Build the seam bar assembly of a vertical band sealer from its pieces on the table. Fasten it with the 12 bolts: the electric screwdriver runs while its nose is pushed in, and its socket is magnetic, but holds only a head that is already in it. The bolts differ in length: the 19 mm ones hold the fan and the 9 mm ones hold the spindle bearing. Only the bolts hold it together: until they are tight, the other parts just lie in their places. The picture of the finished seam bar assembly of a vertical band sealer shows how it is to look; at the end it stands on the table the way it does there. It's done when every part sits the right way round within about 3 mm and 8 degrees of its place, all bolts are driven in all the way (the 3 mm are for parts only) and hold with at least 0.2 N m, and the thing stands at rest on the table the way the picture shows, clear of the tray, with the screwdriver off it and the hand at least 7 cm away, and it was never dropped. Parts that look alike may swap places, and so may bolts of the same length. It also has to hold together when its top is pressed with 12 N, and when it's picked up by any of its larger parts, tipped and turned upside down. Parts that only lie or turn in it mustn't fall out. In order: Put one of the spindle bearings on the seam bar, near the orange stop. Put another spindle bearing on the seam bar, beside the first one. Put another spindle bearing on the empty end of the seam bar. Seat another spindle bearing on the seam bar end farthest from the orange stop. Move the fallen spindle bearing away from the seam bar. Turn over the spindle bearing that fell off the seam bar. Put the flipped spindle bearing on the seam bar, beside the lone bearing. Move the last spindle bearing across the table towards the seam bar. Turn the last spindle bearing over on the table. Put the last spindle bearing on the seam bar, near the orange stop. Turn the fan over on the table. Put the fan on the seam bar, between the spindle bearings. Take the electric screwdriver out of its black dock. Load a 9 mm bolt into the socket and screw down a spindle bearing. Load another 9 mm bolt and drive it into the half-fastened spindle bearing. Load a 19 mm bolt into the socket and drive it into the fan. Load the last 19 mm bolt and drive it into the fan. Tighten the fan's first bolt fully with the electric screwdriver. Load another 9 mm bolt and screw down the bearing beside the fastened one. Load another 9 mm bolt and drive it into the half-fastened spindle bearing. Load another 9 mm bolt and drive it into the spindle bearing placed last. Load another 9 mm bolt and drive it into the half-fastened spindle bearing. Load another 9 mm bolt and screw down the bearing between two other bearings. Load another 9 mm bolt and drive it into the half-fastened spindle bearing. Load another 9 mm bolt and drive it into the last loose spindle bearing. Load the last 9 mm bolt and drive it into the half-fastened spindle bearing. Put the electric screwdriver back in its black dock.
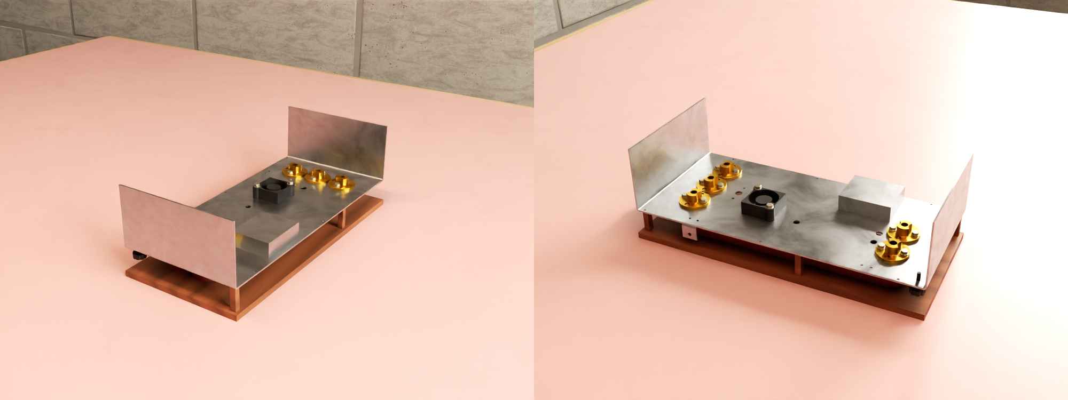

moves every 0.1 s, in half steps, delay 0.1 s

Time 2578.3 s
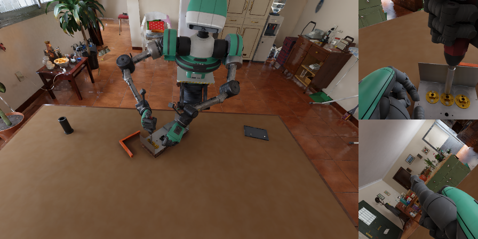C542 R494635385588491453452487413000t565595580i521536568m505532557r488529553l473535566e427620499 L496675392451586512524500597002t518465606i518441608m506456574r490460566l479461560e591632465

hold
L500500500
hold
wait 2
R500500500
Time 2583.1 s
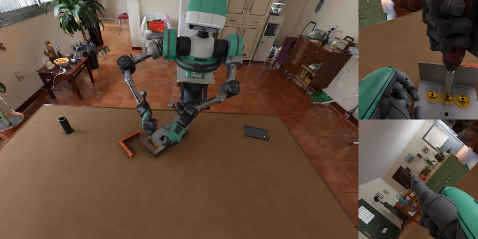C542 R495638385588493453453486413000t565595580i521536568m505532557r488529553l473535566e428621499 L497675392451586512524500597002t518465606i518441608m506456574r490460566l479461560e591632465

hold
hold
hold
hold
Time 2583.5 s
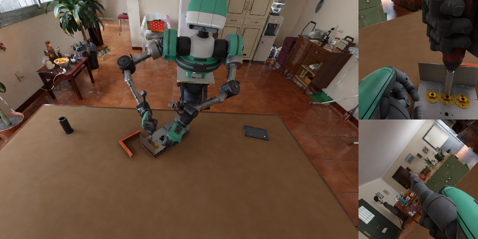C542 R495638385588493453453486413000t565595580i521536568m505532557r488529553l473535566e428621499 L497675392451586512524500597002t518465606i518441608m506456574r490460566l479461560e591632465

hold
hold
hold
R502510501
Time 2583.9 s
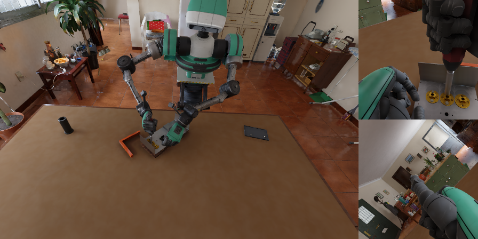C542 R495638385588493453453487413000t565595580i521536568m505532557r488529553l473535566e428621499 L497675392451586512524500597002t518465606i518441608m506456574r490460566l479461560e591632465

hold
hold
hold
hold
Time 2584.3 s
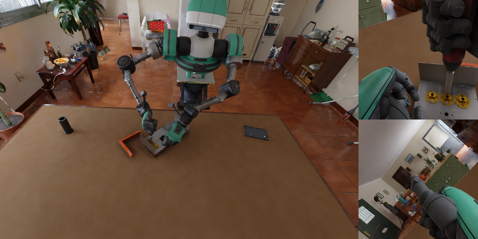C542 R495639385588493453453486413000t565595580i521536568m505532557r488529553l473535566e428621499 L497675392451586512524500597002t518465606i518441608m506456574r490460566l479461560e591632465

hold
hold
hold
R500510500r500502497
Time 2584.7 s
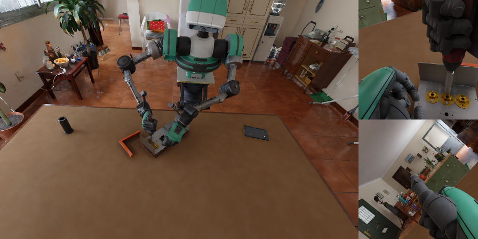C542 R495639385588493453453486413000t565595580i521535567m506531557r488529552l473534566e428621499 L497675392451586512524500597002t518465606i518441608m506456574r490460566l479461560e591632465

hold
hold
hold
hold
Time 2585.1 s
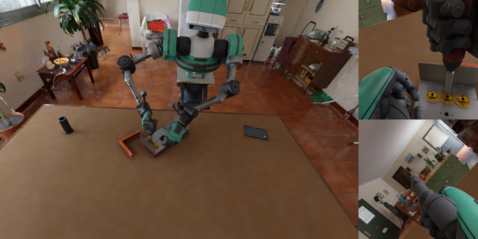C542 R494639385588493453453487413000t565595580i521536568m506532557r489529552l473535566e428621499 L497675392451586512524500597002t518465606i518441608m506456574r490460566l479461560e591632465

hold
hold
R502504501
R499498502
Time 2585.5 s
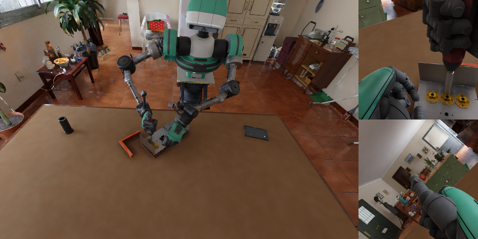C542 R494639385588492453453487413000t565595580i521536568m506532557r489529552l473535566e428621499 L497675392451586512524500597002t518465606i518441608m506456574r490460566l479461560e591632465

R497492501
R496488502
R496478502
R499470502
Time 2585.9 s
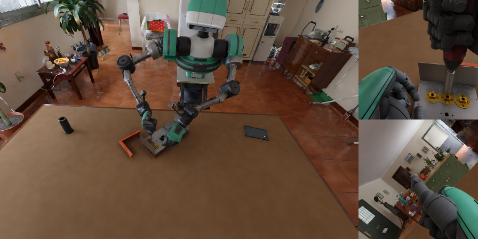C542 R494638385588492453453487413000t565595580i521536568m505532557r489529553l473535566e428621499 L496675392451586512524500597002t518465606i518441608m506456574r490460566l479461560e591632465

R501478503
hold
hold
hold
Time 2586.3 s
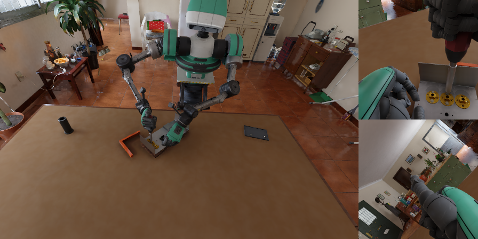C542 R494634385588491453452487413000t565595580i521536568m505532557r489529552l473535566e427619500 L497675392451586512524500597002t518465606i518441608m506456574r490460566l479461560e591632465

hold
hold
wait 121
L502494501
L502482501e509484489
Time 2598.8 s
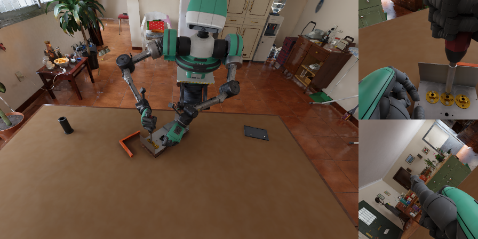C542 R494634385588491453452487413000t565595580i521536568m505532557r489529552l473535566e427619500 L496675392451586512524500597002t518465606i518441608m506456574r490460566l479461560e591632465

L500470500e515472481
L500462500e516466479
L502468501e514472483
L502478501
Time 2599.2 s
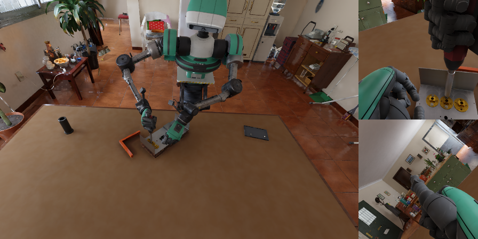C542 R494634385588491453452487413000t565595580i521536568m505532557r489529552l473535566e427619500 L497671392451586512524500597002t518465606i518441608m506456574r490460566l479461560e593628463

hold
hold
hold
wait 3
Li500500501
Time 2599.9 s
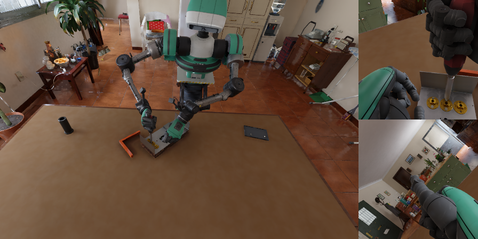C542 R494634385588491453452487413000t565595580i521536568m505532557r489529552l473535566e427619500 L497668392451586512524500597002t518465606i518441608m506456574r490460566l479461560e595626462

Lt500504506i499495508
Lt500514514i497480516
Lt501531517i497464515
Lt499536511i498463506
Lt499528503i500479500
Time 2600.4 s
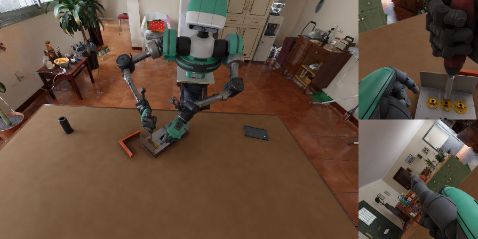C542 R494634385588491453452487413000t565595580i521536568m505532557r489529552l473535566e427619500 L497668392451586512524500597041t518489624i515410626m506456574r490460566l479461560e595626462

Lt497516498i501491498
Lt498508498
hold
hold
hold
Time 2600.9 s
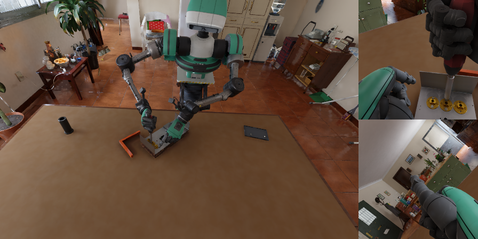C542 R494634385588491453452487413000t565595580i521536568m505532557r489529552l473535566e427619500 L497668392451586512524500597071t515512623i515395624m506456574r490460566l479461560e595626462

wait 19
Lt500498501i500502501
hold
Li500501500
hold
hold
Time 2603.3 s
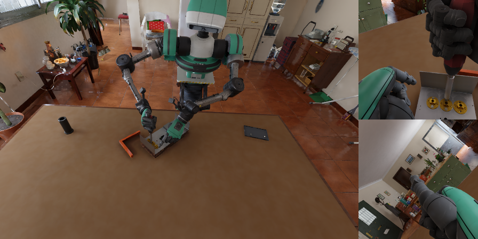C542 R494634385588491453452487413000t565595580i521536568m505532557r489529552l473535566e427619500 L497668392451586512524500597069t515510624i516397624m506456574r490460566l479461560e595626462

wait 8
Lt500498501i500502501
R500488500 L514498504495506497500t500493501i500510502
R500474500 L537496513488514489500t500495501i500509501
R502460501 L557496516481522485500t500496500
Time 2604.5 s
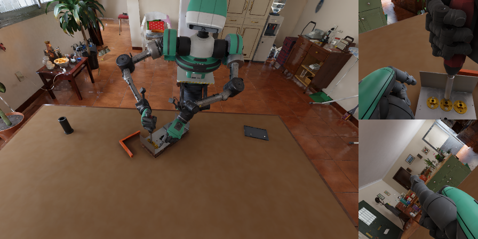C542 R494633385588491453452487413000t565595580i521536568m505532557r489529552l473535566e427619500 L497668392452587512525501597065t515508624i516400625m506456574r490460566l479461560e595626461

R503454502 L564494519478526483500t500498500i500503500
R508454506e492480502 L566496520478528483500i500505500
R516456508 L568496521478530483500e573486503
R532464514 L569496522479530481500t499499499i499504500
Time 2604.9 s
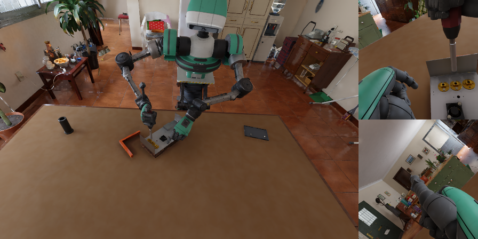C542 R494625385588491453452487413000t565595580i521536568m505532557r489529552l473535566e426616501 L510668396463593506541511590056t515503625i516408626m506456574r490460566l479461560e609626462

R547468519499502502500 L570494520482530481500t499497500i499505500
R559476523 L571498523484532480500t500496500
R562476522 L572498521486532481500t500496500i500504500
R562476522 L573498520487532480500t500497500i500504500
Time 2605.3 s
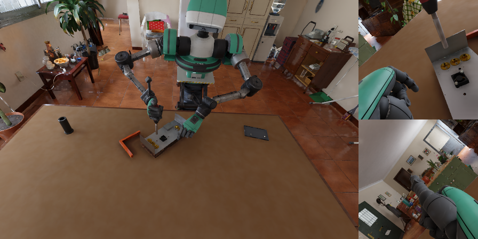C542 R503619389588491452452487413000t565595580i521536568m505532557r489529552l473535566e426615500 L524667400477597499561515578050t515500625i515414626m506456574r490460566l479461560e623623463

R561474524500502500500 L574500518489532481500t500497500i500504500
R561474524 L577500518489534481500t500497500i500505500
R561474524 L580502520492536483500t500497500i500505500e556472518
R564474523501502503500 L580500520495536482500t500497500i500505500
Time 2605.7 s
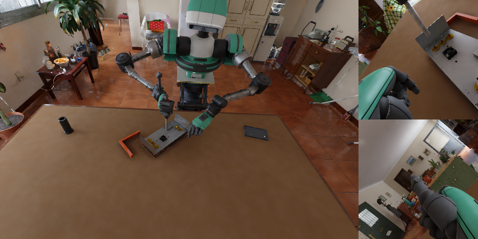C542 R515614393587491452451487414000t565595580i521536568m505532557r489529552l473535566e427616497 L540668403489599494578512561044t515496625i515419626m506456574r490460566l479461560e635619467

R564476523 L579502519495534482500t500497500i500505500
R565476521 L577502518496536481500t500497500i500506500
R566478524500502500500 L579502519498536482500t500497500i500506500
R566478524 L578502520498536484500t500496500i500506500
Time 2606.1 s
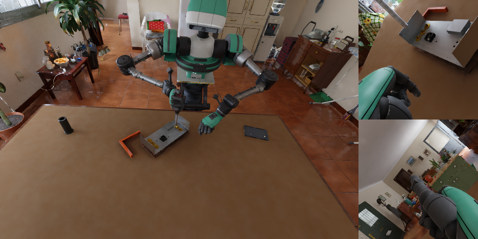C542 R528610398587491451450487414000t565595580i521536568m505532557r489529552l473535566e431618491 L556668407500600491592504539037t515493625i515426626m506457574r490460566l479461560e645615471

R567480525e531510461 L579504521502538487500t500496500i500506500
R566482524 L582506518503538488500t500496500i500506500
R564482526500502500500 L581506515505538489500t500495500i500506500
R563484525 L580510520505538489500t500495500i500506500
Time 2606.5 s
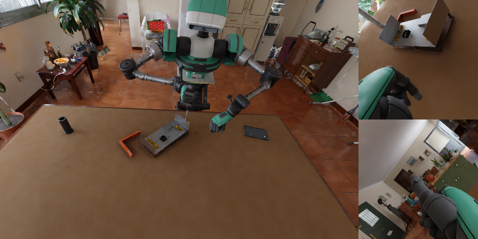C542 R541606403586491450449487415000t565595580i521536568m505532557r489529552l473535566e437620483 L572669411507599489599495514028t515488625i515433626m506457574r490460566l479461560e651613477

R563484525 L580512520505538489500t500494500i500506500
R564484523502502501500 L582514521507538490500t500494500i501507500e516490515
R564486523 L580514520507540493500t500494500
R565486521e557510461 L580514520508540496500t500494500
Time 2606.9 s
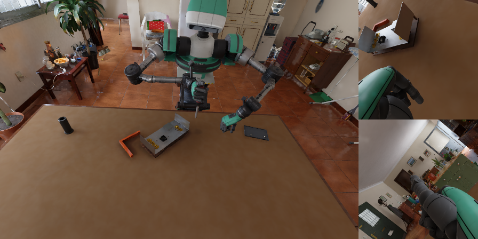C542 R552603407586491449448487415000t565595580i521536568m505532557r489529552l473535566e447624475 L586671415510599489599489491019t515482625i515440626m506457574r490460566l479461560e656612481

R563490520499502502500 L577514518509540497500t500494500
R563490520 L577514518508538498500t500493500
R565492521500502500500 L574512518508538498500t500493500
R567492523e568508470 L575514521509538501500t500493500
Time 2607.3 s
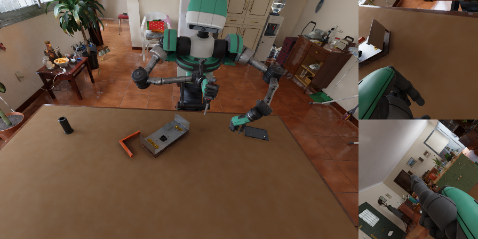C542 R566601412585491448447486416000t565595580i521536568m505532557r489529552l473535566e458627469 L604674419510599492591488460009t515474625i516444626m506457574r490460566l479461560e658611483

R567494523502502501500 L572512519509538504500t500494500
R564492523 L570512518510538507500t500494500e498496496
R563490525 L567508515510538507500t500496499i500503499
R557490523499502502500 L567508515508538506500t500497500i500500499
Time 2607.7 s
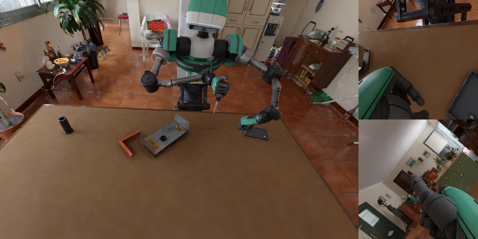C542 R579600416584491447446487417000t565595580i521536568m505532557r489529552l473535566e472629464 L618677423505600495578493437001t515466625i516444626m506457574r490460566l479461560e658611484

R546494521 L565512514508536506500i500499500
R530494513 L550508512507528504500t500499500
R513498506 L523504505
hold
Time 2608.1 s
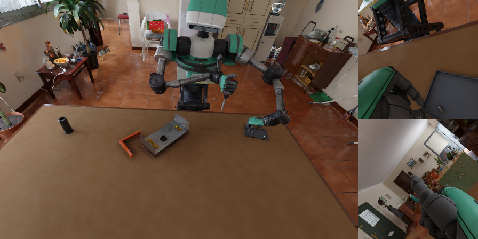C542 R589598420584491446445486417000t565595580i521536568m505532557r489529552l473535566e483630462 L631679426499600500561501420000t515463625i516444625m506457574r490460566l479461560e657612483

hold
hold
L500498500
R502498501
